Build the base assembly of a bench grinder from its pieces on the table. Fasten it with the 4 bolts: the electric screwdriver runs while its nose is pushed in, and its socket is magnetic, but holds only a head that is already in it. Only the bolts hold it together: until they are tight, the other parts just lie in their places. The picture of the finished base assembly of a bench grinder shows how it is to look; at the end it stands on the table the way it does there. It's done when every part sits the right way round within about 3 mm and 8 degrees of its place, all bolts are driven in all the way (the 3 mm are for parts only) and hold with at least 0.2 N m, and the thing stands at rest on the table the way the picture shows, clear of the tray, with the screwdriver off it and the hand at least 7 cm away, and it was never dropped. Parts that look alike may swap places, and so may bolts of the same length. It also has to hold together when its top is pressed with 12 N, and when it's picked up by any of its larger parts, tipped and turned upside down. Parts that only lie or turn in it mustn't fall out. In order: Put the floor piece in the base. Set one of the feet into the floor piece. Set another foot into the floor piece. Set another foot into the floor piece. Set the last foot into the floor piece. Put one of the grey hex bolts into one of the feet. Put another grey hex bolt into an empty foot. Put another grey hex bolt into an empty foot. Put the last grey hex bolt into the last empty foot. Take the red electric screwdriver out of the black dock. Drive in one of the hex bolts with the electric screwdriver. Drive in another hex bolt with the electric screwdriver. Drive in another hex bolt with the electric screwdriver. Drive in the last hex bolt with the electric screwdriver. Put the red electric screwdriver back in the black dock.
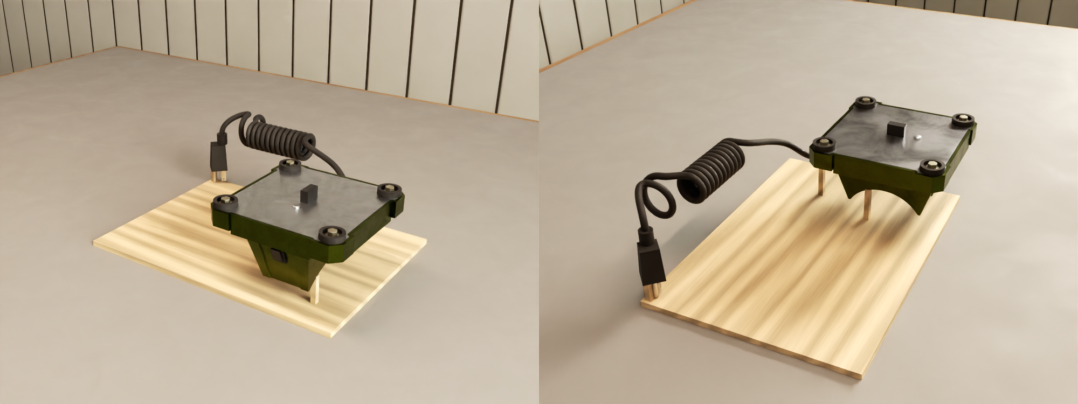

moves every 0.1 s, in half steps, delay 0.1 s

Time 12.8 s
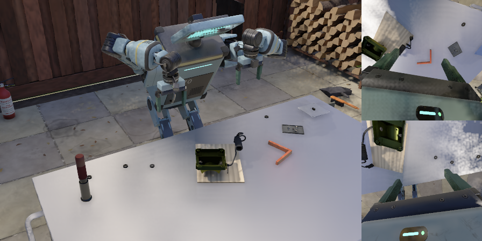C532 R493718632500600500411500454110e430661676 L585711683500600500588500547110e629690736

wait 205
R496500500
R489498498500502500500
R483496497497504501500
R477494496497506501500
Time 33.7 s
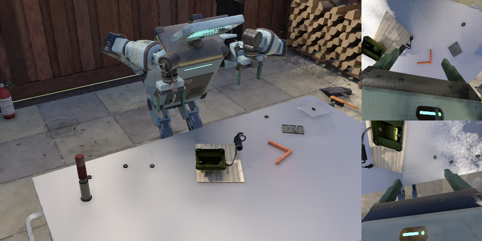C532 R491717632500600500411500455110e429662676 L585711683500600500588500547110e629690736

R470492496497508501500e482496515
R461492495497508501500
R456492495497510501500e474498520
R451494496497512501500
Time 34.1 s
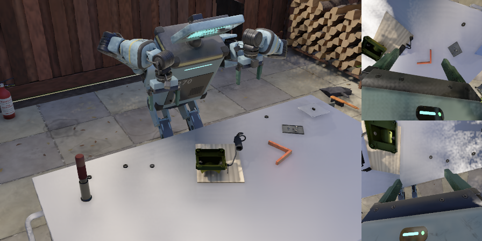C532 R484716631499600498408498460110e424662679 L585711683500600500588500547110e629690736

R445492498497512501500e466502526
R440494499498514499500
R437496500498514499500e459506529
R433500502498514499500
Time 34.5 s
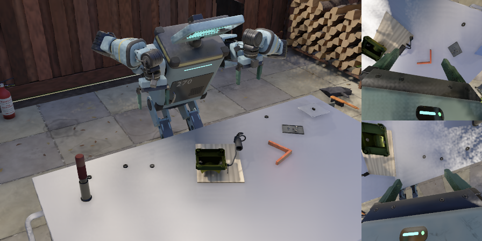C532 R470714630500600496404498471110e414663686 L585711683500600500588500547110e629691736

R433504507498516499500e456514532
R434508509499516497500e454518533
R435512512500514496500e456522532
R438518514503514495500
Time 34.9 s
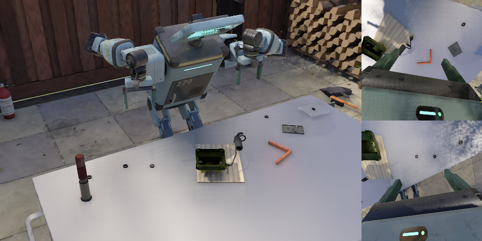C532 R455716632502600495402501482110e404667693 L585711683500600500588500547110e629690736

R444522516503514495500e457534526
R450528517504512493500
R457534521506510494500e461542523
R466538522507508492500
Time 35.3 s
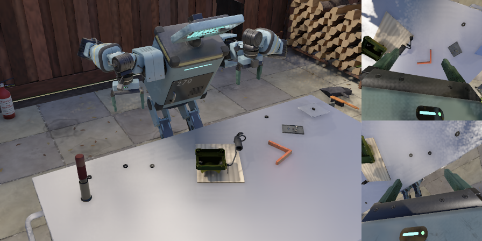C532 R445721635506600497401506490110e396674697 L585711683500600500588500547110e629690736

R474540520507506492500
R484544519507502492500e473554510
R493546519507500492500e475560504
R503546518507498492500e480560498
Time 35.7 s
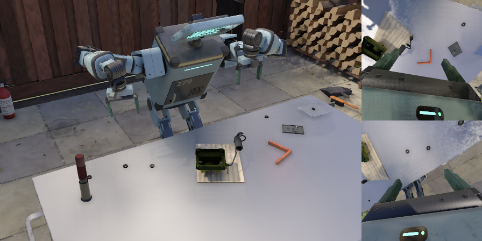C532 R440731640513599502401513494110e389685700 L585711683500600500588500547110e629691736

R515544518507496492500e486556492
R523542516507494492500e492556486
R530538516506492494500e497554482
R536538514505488496500e502552478
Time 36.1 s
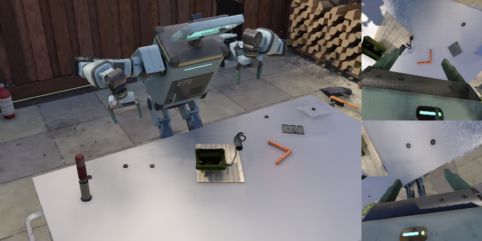C532 R445741644519598508402519491110e386701698 L585711683500600500588500547110e629690736

R541532513503486495500e506546474
R545526510502486497500
R548522510501484498500
R548520513500484500500
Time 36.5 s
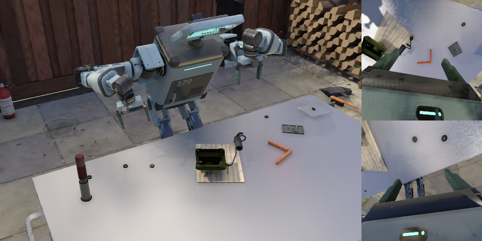C532 R453747646520597511404522482110e387707694 L584711683500600500588500547110e629690736

R548514513499484502500
R548510510499482502500e524522463
R546506509496482502500e526512464 Le500500500
R543504509495482504500e525504466
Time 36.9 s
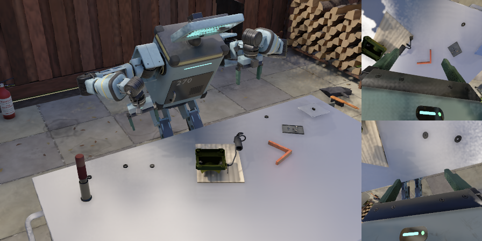C532 R463749648517598513407521469110e392714686 L585710683500600500588500547110e629690736

R541502510494484506500e525504466
R536498510494484506500e525496470
R532498509494484506500
R529498506493486508500e523490474
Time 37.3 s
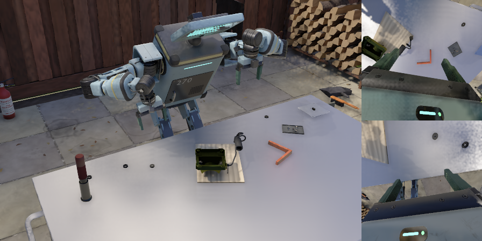C532 R472750651511599510411515456110e398714679 L585711683500600500588500547110e629690736

R526498506493488508500
R522494506491490507500e518486481
R518496506494490506500
R514494504494492506500e515486486
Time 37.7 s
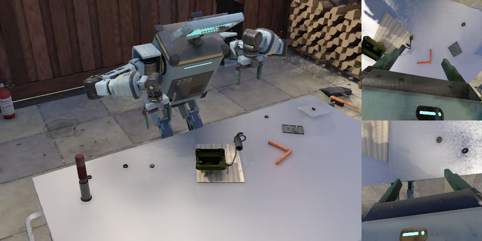C532 R477749652505600505415507448110e403712673 L585711683500600500588500547110e629690736

R512496503494492506500
R511496502495494504500
R508498502496494502500e510490492
R506496501496496502500
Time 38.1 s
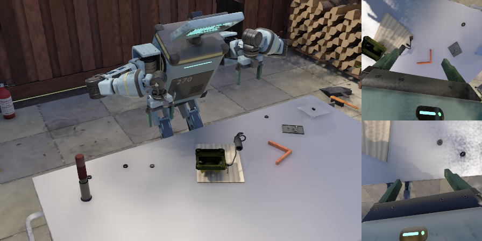C532 R480748653501600502418502443110e406710670 L585711683500600500588500547110e629690736

R503496502498498503500
hold
hold
hold
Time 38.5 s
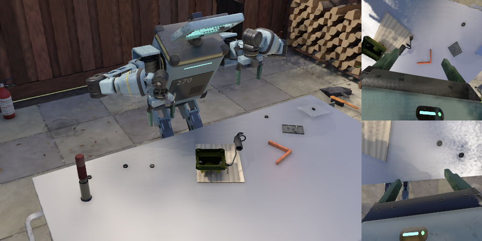C532 R481748653499600500418500442110e407709669 L585711683500600500588500547110e629690736

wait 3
B501499500
B506495500
B515489500
B526481500
B534475500
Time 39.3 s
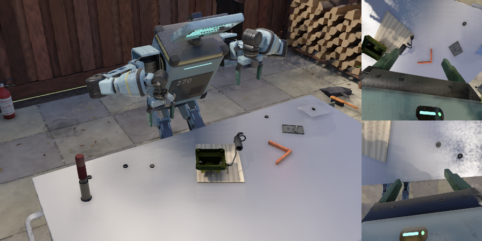C532 R480747650499600500418499442110e407709666 L584711681500600500588500547110e629690733

B539470500
B541468500
B542469500
B540471500
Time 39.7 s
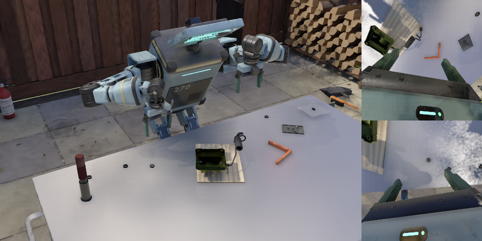C532 R477748629499600500418500442110e403709646 L581711659500600500588500547110e625690712

B533475500
B526480500
B516487500
hold
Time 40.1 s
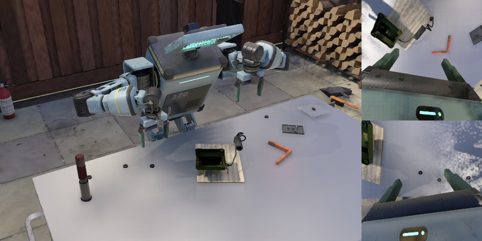C532 R474748610500600501418500442110e400709627 L578711640500600501588500547110e622690694

hold
hold
hold
hold
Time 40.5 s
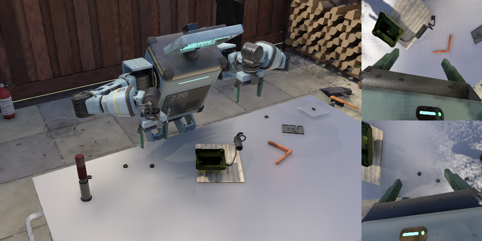C532 R473747609499600500418500442110e400709625 L577711639500600500588500547110e622690692

hold
hold
hold
hold
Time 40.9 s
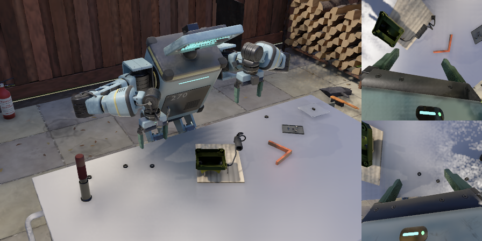C532 R473748609499600500418500442110e400709625 L577711639500600500588500547110e622690692

hold
hold
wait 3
L506502506500496500497
L519510518500486500500e521492527
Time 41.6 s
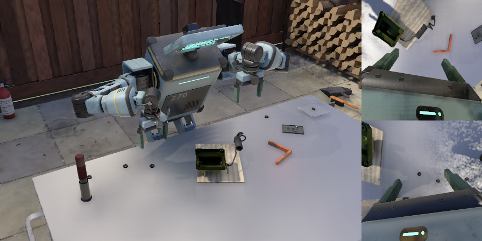C532 R473748609499600500418500442110e400709625 L577711639500600500588500547109e622690692

L537518531500472500495e538482550
L552524545500460500500e549474574
L562528556500454500495e552468592
L567532563500450500500e551478598
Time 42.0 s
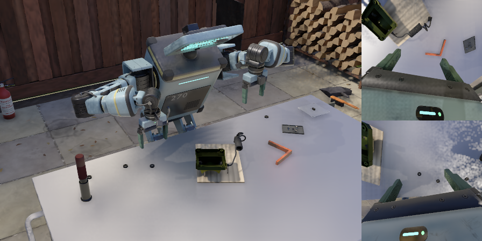C532 R473748609500600500418500442110e400709625 L586715647500600500575500566097e629687702

L569532564500448500494
L568530562500448500500e542516586
L571532561502448501495
L570532563502448501500
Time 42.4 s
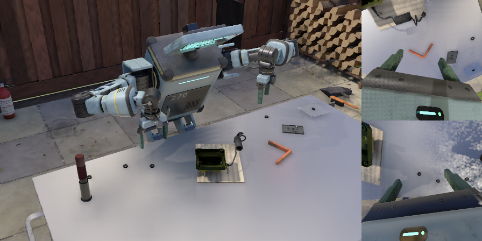C532 R473748609500600500418500442110e400709625 L601722661500600500543500590086e639686722

L569534564500448500494
L567534563500448500500
L566534565500448500495e515528588
Re500500500 L565534562501448498500
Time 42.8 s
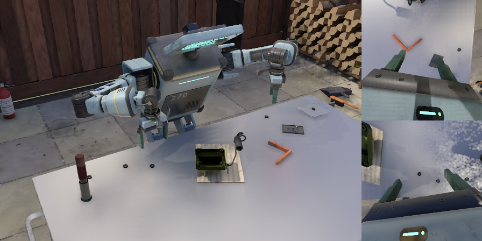C532 R473748609500600500418500442110e400709625 L616730675499600500504500600075e645693741

L566536560500448500494
L571538561502448501500
L571534561501450498495
L570534563501448498500
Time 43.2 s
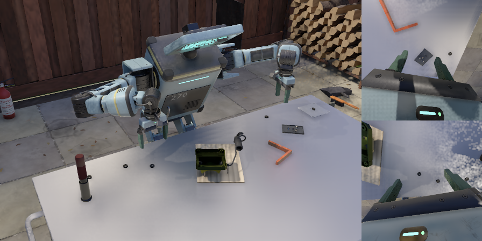C532 R473748609500600500418500442110e400709625 L631738689499600500465500594064e646701760

L568532562500448500494
L568534562500448500500
L569536564500448500495
L567534563500450500500
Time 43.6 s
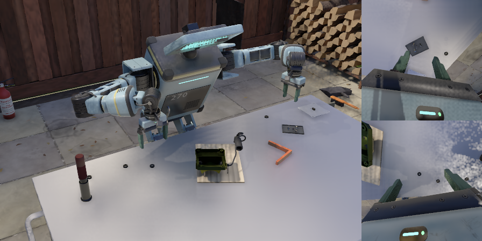C532 R473748609500600500418500442110e400709625 L646746703499600500431500573053e643708776

L569532564501448498494
L568532562501448498500e479524543
Re500500500 L568532562500448500495
L570530563500448500500e482518531
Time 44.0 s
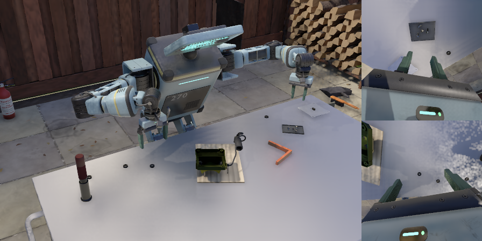C532 R473748609499600501418500442110e400709625 L663754719499600500407499536042e637714790

Re500496500 L571530561501448498494
L570536563501448498500e487516522
L571534561500450500495
L568536562500448500500
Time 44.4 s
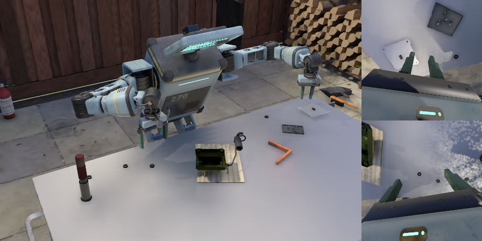C532 R473748609499600500418500442110e400709625 L676760731499600500400499502031e634716794

L566534558501446498494
L558534551501448498500
L548530540501456498500
L539528532501472498500
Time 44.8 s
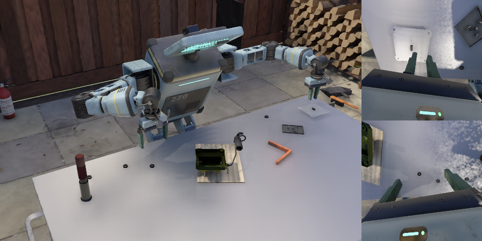C532 R473748609500600500418500442110e400710625 L691769744499600500409499459025e634716795

L528526524498486499500
L515528514
L508524507501500498503
L502514504
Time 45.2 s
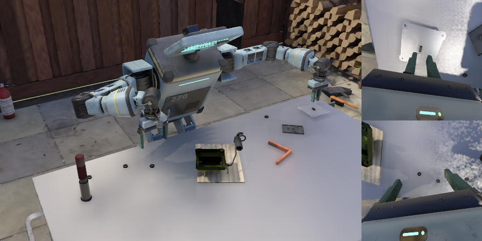C532 R473748609500600500418500442110e400710625 L695774748499600500411499454025e634716794

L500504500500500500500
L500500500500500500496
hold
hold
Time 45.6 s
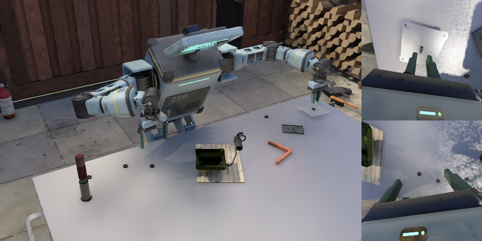C532 R473748609499600500418500442110e400710625 L695775748500600500411500454024e634716794

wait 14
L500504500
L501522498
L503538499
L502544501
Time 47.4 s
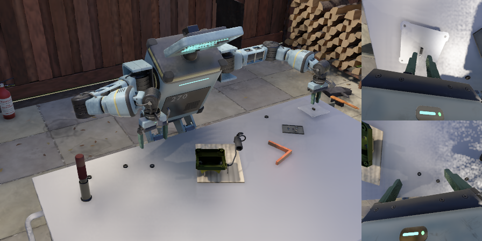C532 R473748609500600500418500442110e400710625 L695779748500600500411500454024e634716793

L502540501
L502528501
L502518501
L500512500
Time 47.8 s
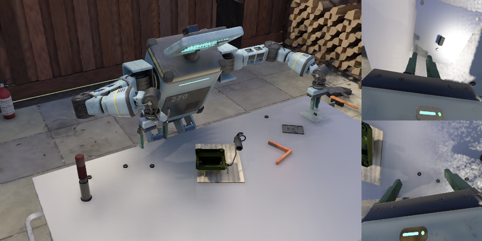C532 R473748609499600500418500442110e400710625 L696786748500600500411500454024e635716792

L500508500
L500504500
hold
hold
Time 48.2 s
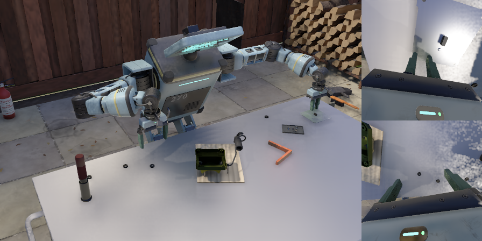C532 R473748609499600500418500442110e400710625 L696787748500600500411500454024e635716792

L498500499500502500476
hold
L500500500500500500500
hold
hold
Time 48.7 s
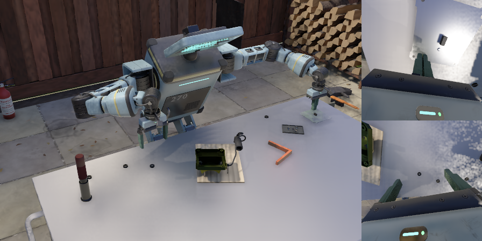C532 R473748609499600500418500442110e400710625 L695787748500600500411500455000e635716792

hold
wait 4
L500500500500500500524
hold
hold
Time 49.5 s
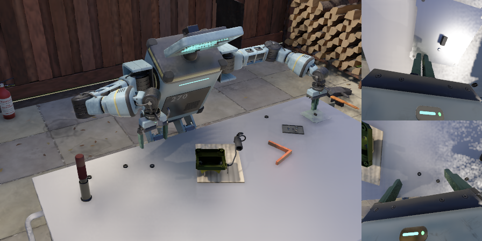C532 R473748609499600500418500442110e400710625 L696787748500600500411500454013e635716792

hold
hold
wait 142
L499492497
L500474493
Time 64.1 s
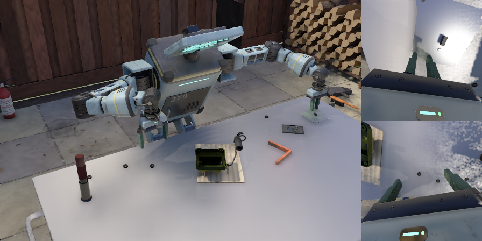C532 R473748609499600500418500442110e400710625 L695787748500600500411500454024e635716792

L498456480
L491444460500498500500
L489442444500496500500
L488456442
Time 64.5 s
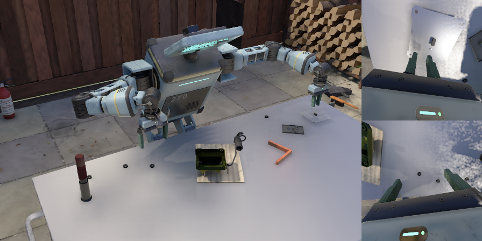C532 R473748609499600500418500442110e400710625 L694777741500600500411500454024e636715792

L492476451498498499500
L497502470
L498516487
L500512496
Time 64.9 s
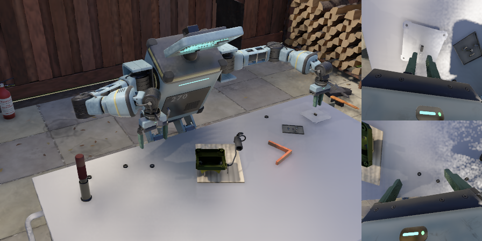C532 R473748609499600500418500442110e400710625 L693774733501600499412500452024e638714787

hold
L500500500
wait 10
L500502500
L501518498
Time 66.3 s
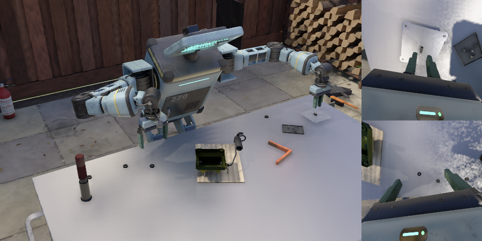C532 R473748609499600500418500442110e400710625 L693774732500600499412500452024e638714787

L503538499502500501500
L503546499
L502544501
L502534501
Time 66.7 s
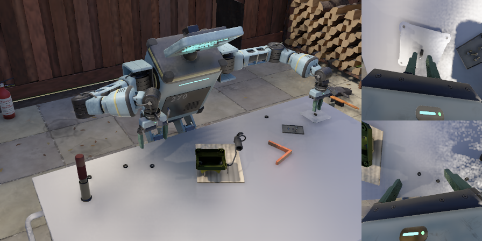C532 R473748609499600500418500442110e400710625 L693781732500600500412500452024e639715785

L500524500
L500514500
L499508502
L499504502
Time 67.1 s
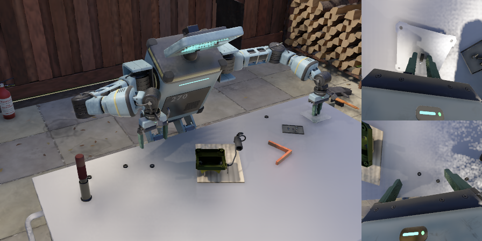C532 R473748609499600500418500442110e400710625 L694787732500600500412500452024e639715784

L499502502
hold
L500500500500500500476
hold
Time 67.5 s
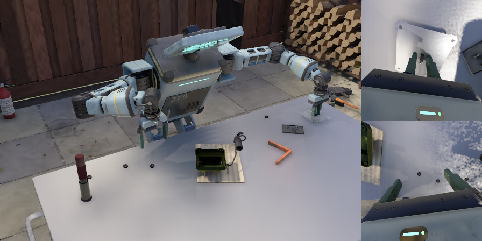C532 R473748609499600500418500442110e400710625 L693787733500600500412500452024e639715785

hold
hold
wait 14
L498494499
L494474494
